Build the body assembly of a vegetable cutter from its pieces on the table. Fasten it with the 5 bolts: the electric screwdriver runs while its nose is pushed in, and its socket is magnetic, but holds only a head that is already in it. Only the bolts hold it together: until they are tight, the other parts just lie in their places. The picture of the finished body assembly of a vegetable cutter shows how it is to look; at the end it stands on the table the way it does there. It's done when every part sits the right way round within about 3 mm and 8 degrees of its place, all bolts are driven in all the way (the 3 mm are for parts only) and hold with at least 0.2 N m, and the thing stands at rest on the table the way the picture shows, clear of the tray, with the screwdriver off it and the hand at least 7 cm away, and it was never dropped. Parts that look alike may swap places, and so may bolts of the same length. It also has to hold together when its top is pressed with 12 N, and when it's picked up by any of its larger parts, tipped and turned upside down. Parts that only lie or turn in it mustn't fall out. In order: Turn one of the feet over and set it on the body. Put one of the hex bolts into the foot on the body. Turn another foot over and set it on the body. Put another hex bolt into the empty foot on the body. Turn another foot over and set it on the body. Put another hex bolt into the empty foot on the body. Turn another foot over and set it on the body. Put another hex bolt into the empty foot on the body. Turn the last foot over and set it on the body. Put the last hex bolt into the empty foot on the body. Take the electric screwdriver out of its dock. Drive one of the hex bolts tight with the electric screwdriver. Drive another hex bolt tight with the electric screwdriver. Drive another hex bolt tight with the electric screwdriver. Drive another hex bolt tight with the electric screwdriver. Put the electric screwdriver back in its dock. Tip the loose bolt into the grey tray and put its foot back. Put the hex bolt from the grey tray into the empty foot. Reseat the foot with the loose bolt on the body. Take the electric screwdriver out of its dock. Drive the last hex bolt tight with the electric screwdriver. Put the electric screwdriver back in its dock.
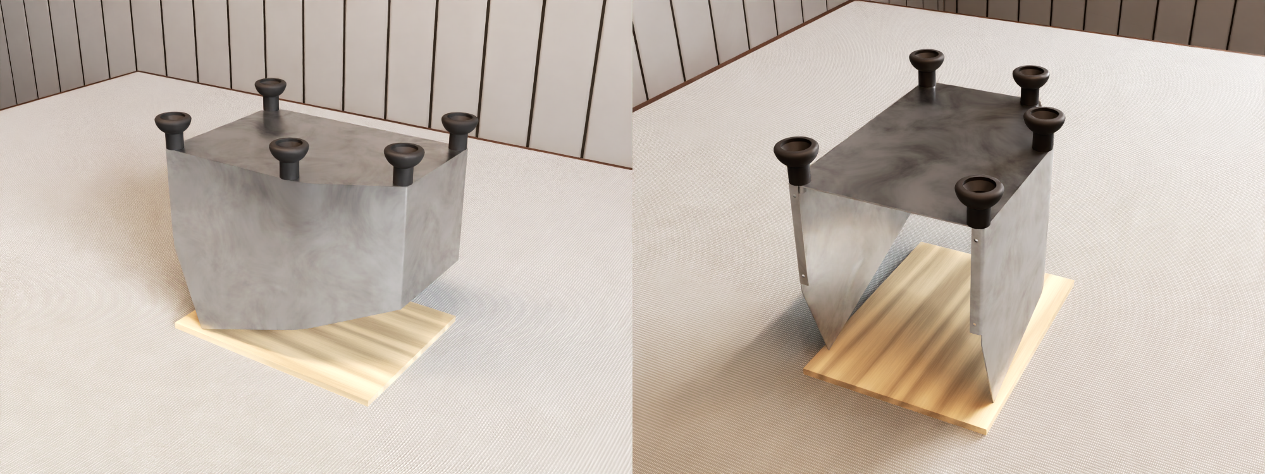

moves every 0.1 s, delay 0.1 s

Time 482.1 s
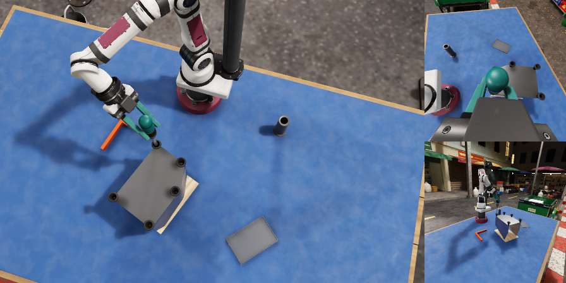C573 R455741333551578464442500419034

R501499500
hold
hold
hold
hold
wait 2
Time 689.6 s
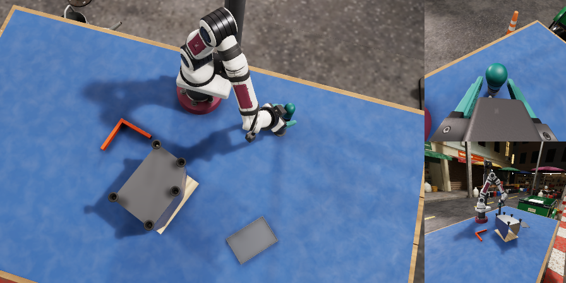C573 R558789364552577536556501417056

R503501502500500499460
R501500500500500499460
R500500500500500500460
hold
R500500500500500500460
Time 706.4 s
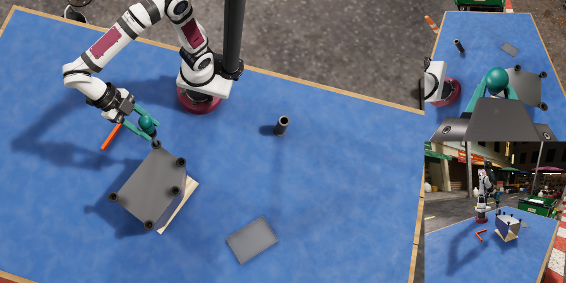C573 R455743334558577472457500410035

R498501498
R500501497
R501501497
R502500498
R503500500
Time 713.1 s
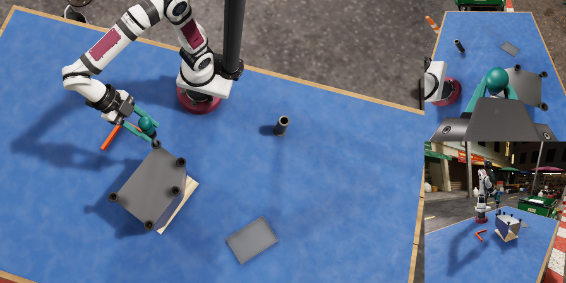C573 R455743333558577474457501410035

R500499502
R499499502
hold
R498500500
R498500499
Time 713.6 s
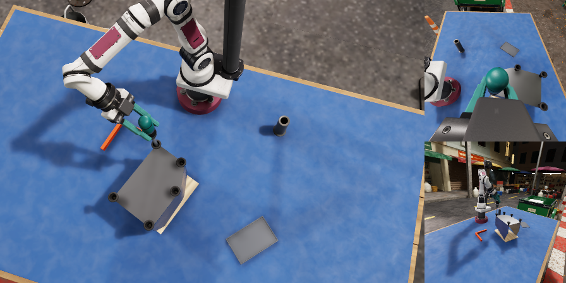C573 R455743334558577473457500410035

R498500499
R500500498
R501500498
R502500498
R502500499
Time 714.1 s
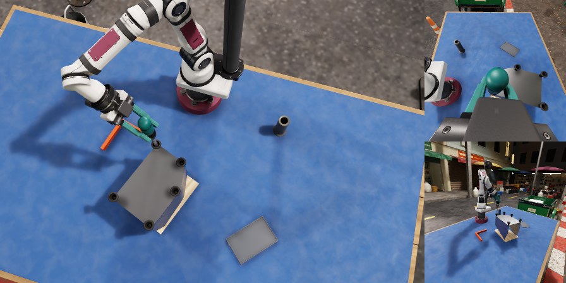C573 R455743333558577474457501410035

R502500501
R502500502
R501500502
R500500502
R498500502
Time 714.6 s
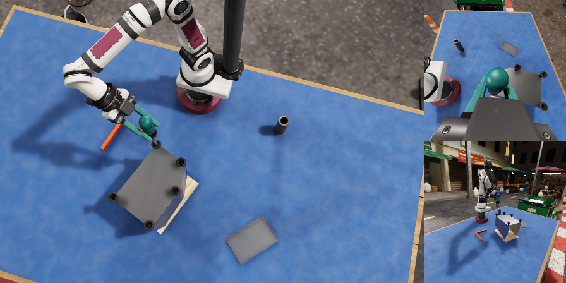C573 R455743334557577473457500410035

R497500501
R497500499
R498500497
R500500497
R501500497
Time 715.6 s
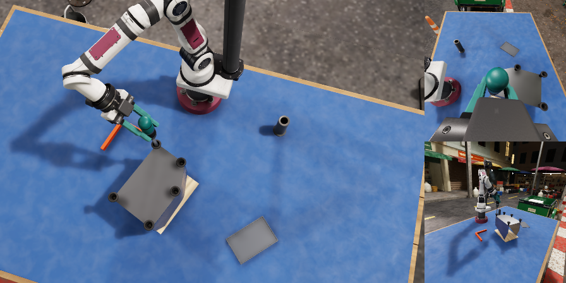C573 R455743334558577473457500410035

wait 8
R500501500
R500502500
hold
hold
hold
R500502500
hold
hold
hold
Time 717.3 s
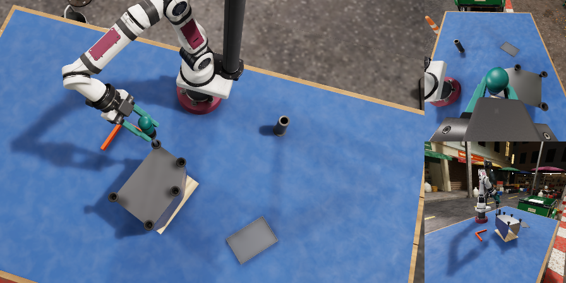C573 R455744334558577473457500410035

R501502500
hold
R500502499
hold
R500502500
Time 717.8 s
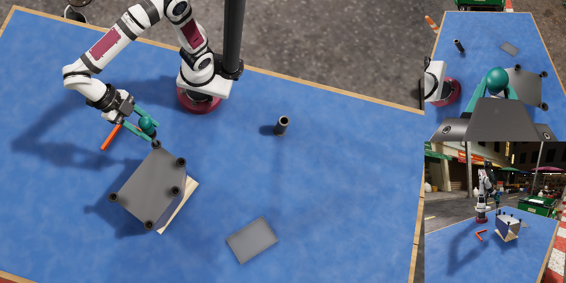C573 R455744334558577473457501410035

hold
hold
hold
hold
hold
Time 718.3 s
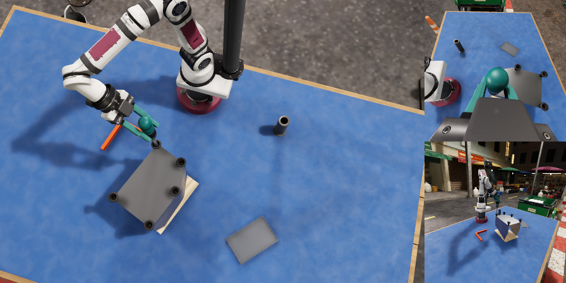C573 R455744334558577473457501410035

hold
hold
R500498500
R500494500
R501494500
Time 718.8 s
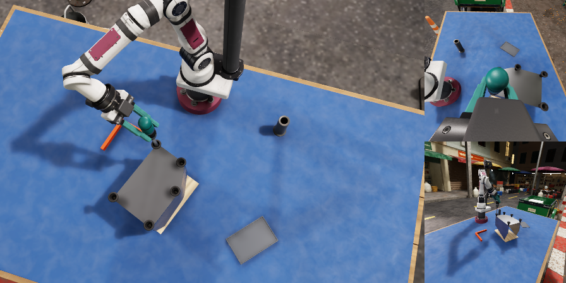C573 R455743334558577473457501410035

hold
hold
hold
hold
hold
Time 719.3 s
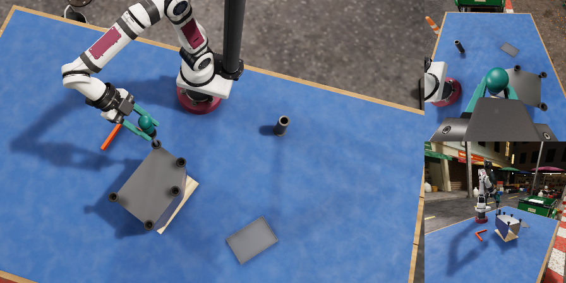C573 R455742334558577473457501410035

hold
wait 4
R499501499
R499502499
R500501500
hold
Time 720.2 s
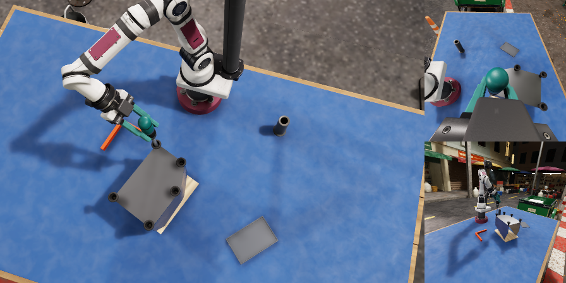C573 R455743334558577473457501410035

R500501500
R500501499
R499501498
R500501498
R502501499
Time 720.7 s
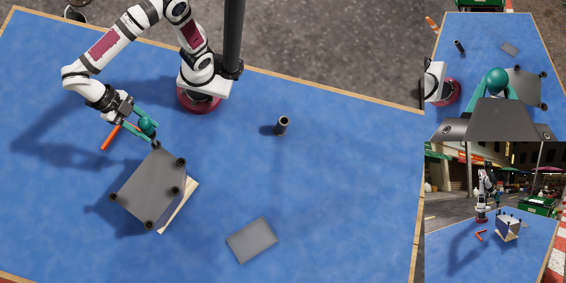C573 R455743333558577473457501410035

R503501501
R503500502
R501501503
R499501503
R498501502
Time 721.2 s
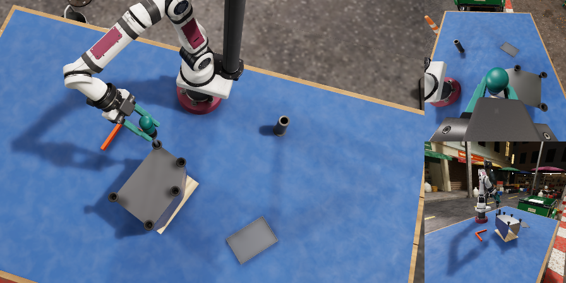C573 R456743334558577472457500410035

R497501501
R497501499
R498501498
R499500498
R500499498
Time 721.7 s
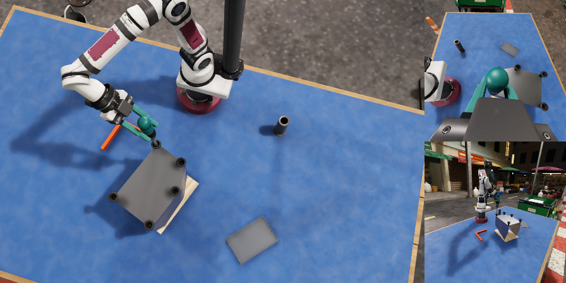C573 R455743334559576473457501410035

R502499498
R502499499
R502499500
R501499501
R501499502
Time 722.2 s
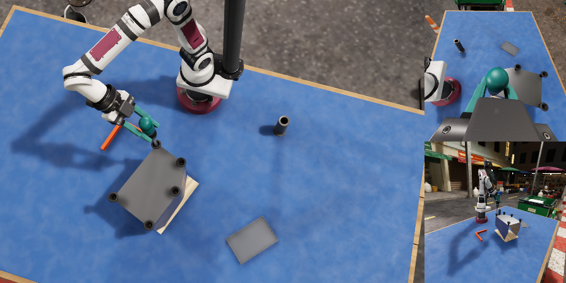C573 R455744333557577474457501410035

R500499502
R499499501
R498499500
hold
R499499499
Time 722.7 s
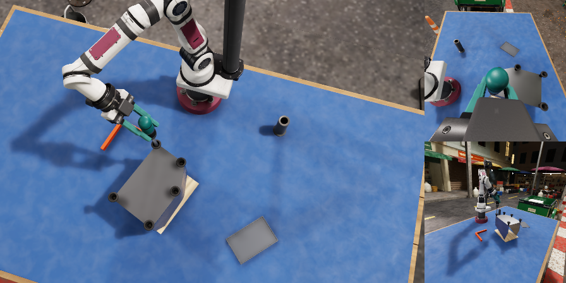C573 R455743334558577473457500410035

R499499498
R500499498
R501499499
R501499500
R500499501
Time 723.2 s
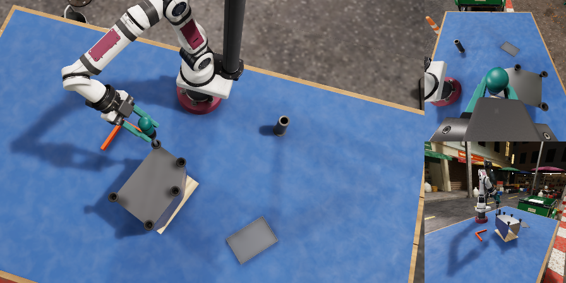C573 R455744333558577474457501410035

hold
hold
hold
hold
hold
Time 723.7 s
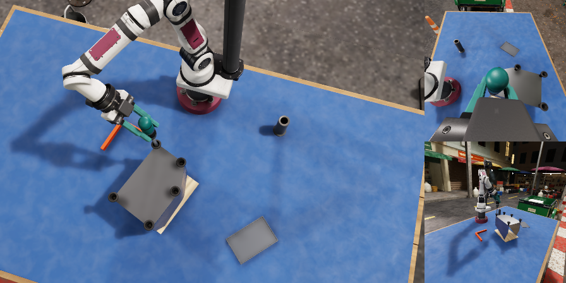C573 R455743334558577473457501410035

hold
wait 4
R500500500
R500501500
R500502500
R500503500
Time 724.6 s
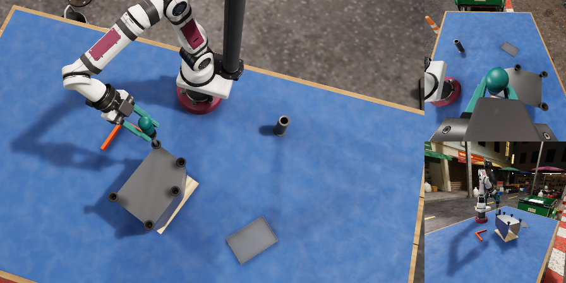C573 R455744334558577473457501410035

hold
hold
hold
hold
hold
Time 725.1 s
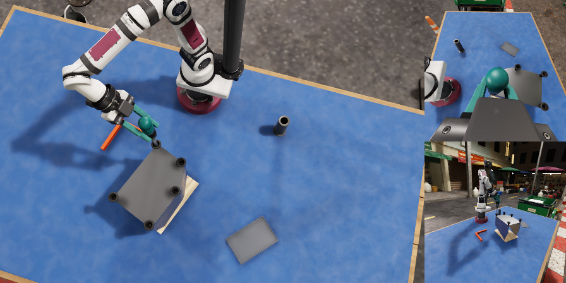C573 R455744334558577473457501410035

hold
hold
R500502500
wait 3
R501503500
hold
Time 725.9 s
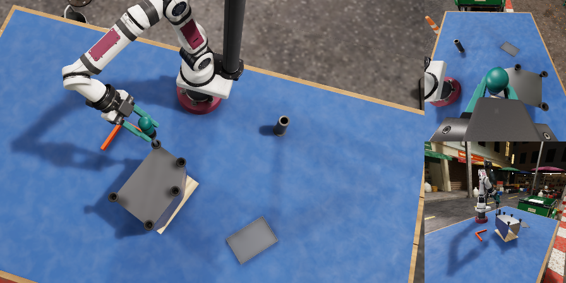C573 R455744334558577473457501410035

hold
hold
hold
hold
hold
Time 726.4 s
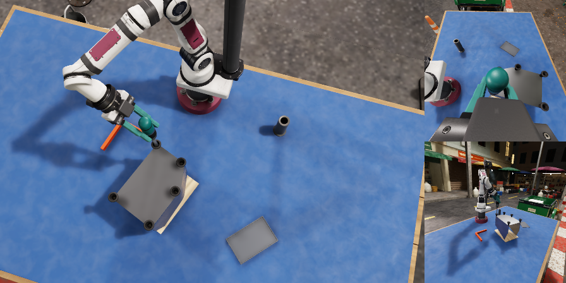C573 R455744334558577473457501410035

hold
R500502500
R500503500
hold
hold
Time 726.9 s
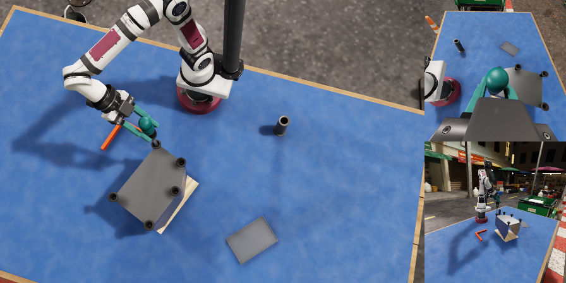C573 R455745334558577473457501410035

hold
R500503499
hold
hold
hold
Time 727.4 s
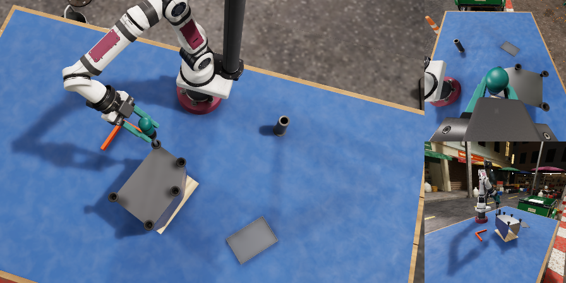C573 R455745334558577473457501410035

hold
R501503500
hold
hold
R500502500
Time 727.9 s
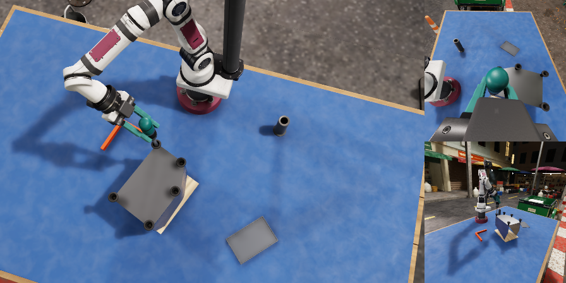C573 R455745334558577473457501410034

hold
hold
hold
hold
hold
R500503500
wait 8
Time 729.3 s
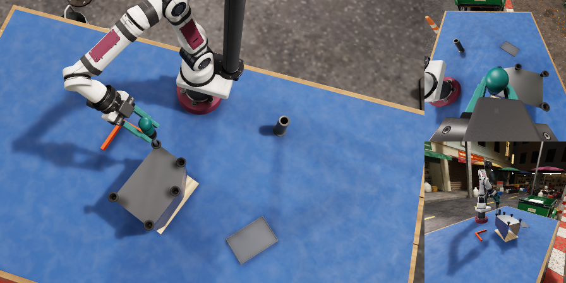C573 R455745334558577473457501410035

hold
hold
hold
hold
hold
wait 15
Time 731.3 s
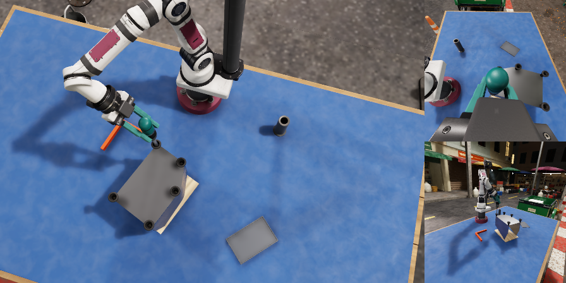C573 R455745334558577473457501410035

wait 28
R500501500
R500500500
R500499500
R500498500
R500497499
R501494499
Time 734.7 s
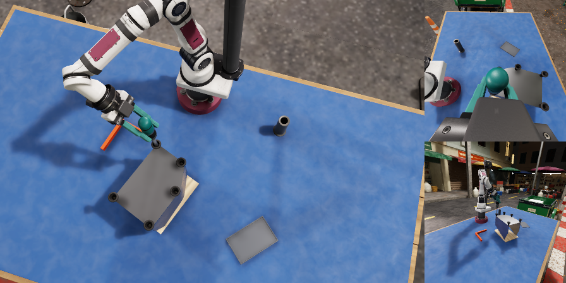C573 R455744334558577473457501410034

R501489499
R501485499499500500500
R504483498499499500500
R511483495499497500500
R520484492500494499500
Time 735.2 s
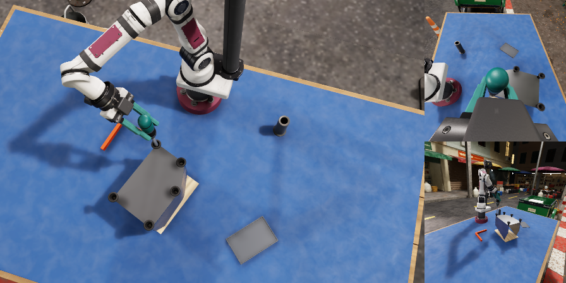C573 R456739333558577473458500409034

R531489489500491499500
R539495487499489499500
R545500489499489499500
R548502491500489499500
R550505494500489500500
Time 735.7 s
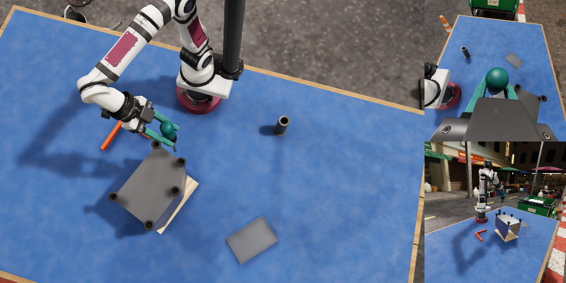C573 R473735327562577483473500404034

R551508497499490499500
R550510502499491499500
R548510506500491499500
R548509509500491499500
R549509512500491499500
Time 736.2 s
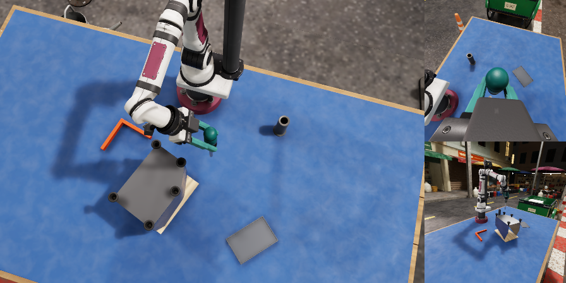C573 R500740326563577495492500400034

R549508515500491499500
R548508519500490499500
R546509523500490499500
R543510527500490499500
R541511529500490499500
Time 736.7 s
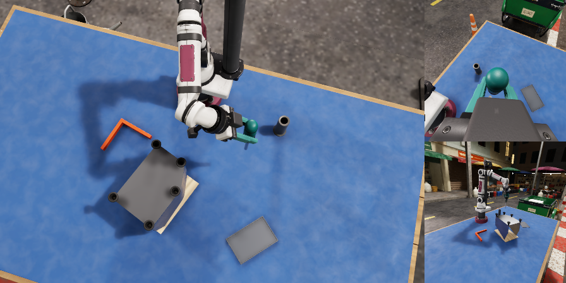C573 R527745334563577506510500401034

R539512531500490500500
R537514534500489500500
R536515536500488499500
R532516535500487499500
R528515534500487499500
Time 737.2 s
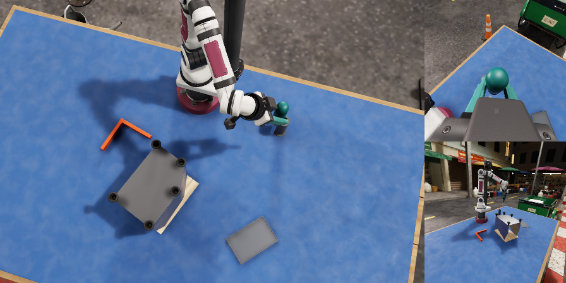C573 R548753351561577518530499405034

R521514528501489499500
R514513521501492500500
R507510513500495500500
R503506506
hold
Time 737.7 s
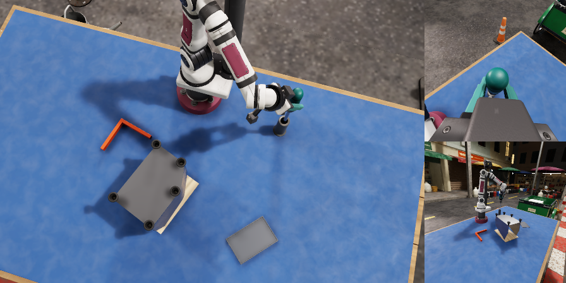C573 R559760364556577529546499411034

R500501500
hold
hold
R499499500501500500500
hold
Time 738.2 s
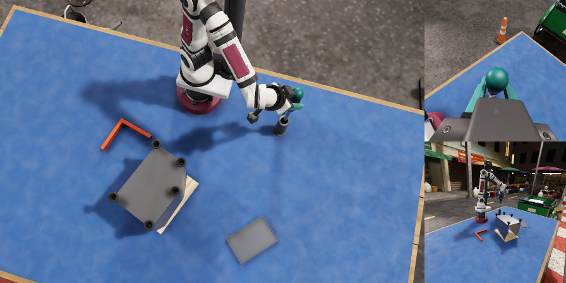C573 R559761364556577529547499412034

hold
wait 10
R500500500
R500503500
R500507500500499500500
R500514500
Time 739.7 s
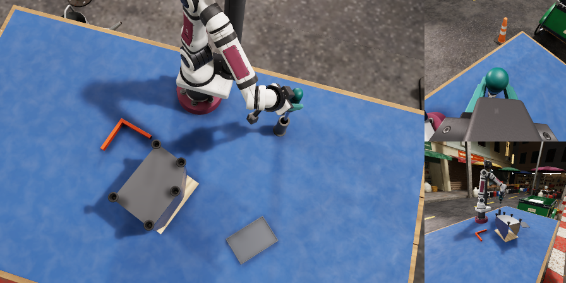C573 R559762364556577530547500412034

R500521501
R500528501
R500530500
R499530500
R499527500
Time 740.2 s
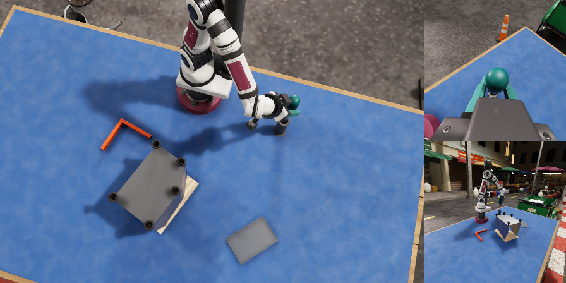C573 R560776364556577531548500412034

R499521500
R499516500
R499510500
R499505500
R500501500
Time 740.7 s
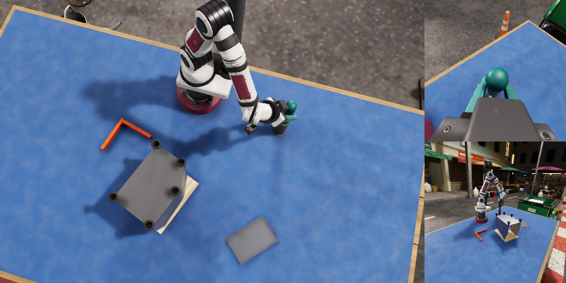C573 R559786365556577530547500412034

hold
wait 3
R500500500
R500502500
R499503500
R499504500
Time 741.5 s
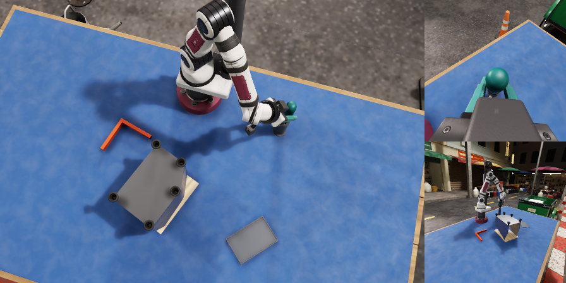C573 R560786365556577530547500412034

R500504500
R500504500
R500504499
R500504500
hold
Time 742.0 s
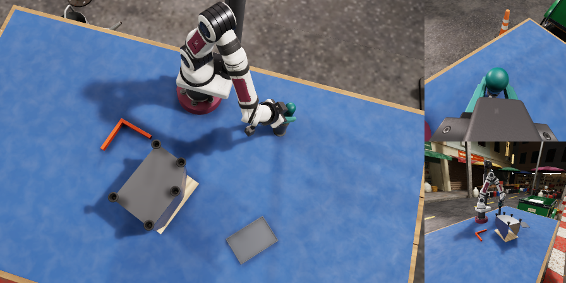C573 R559789364556577530547500412034

R500499500500500500500
hold
hold
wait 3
R500500500500500500528
hold
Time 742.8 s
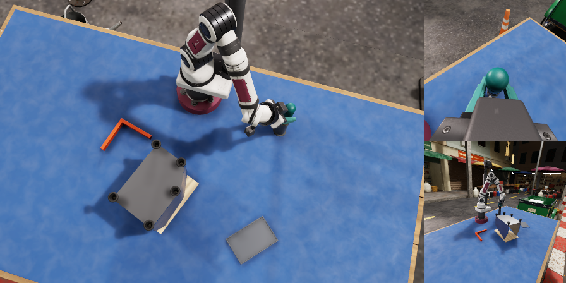C573 R559789364556577530547500412034

hold
hold
hold
hold
R499500500
R496499498
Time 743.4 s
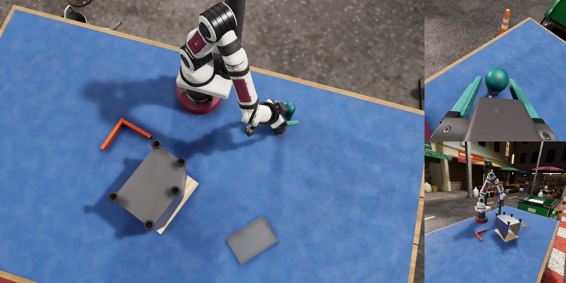C573 R559789364556577530547500412062

R492496495
R486492492
R481490490500500500512
R478489488
R479489487
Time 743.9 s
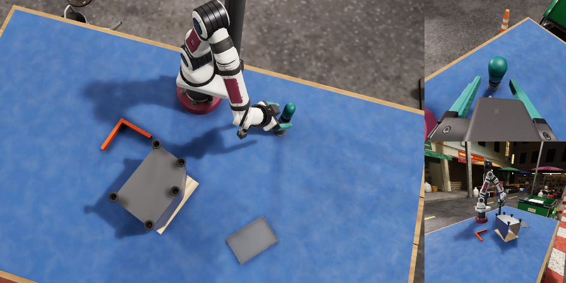C573 R552785361556577530547500412073

R484492490
R490495494
hold
R499499499
hold
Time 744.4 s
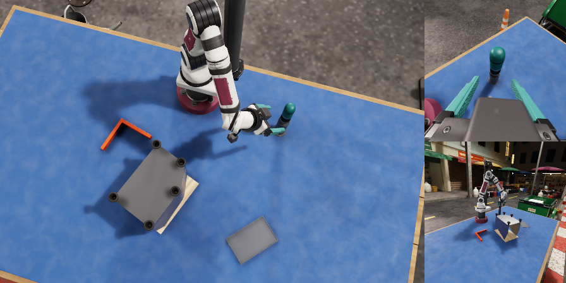C573 R546782357556577530547500412074

hold
hold
hold
hold
hold
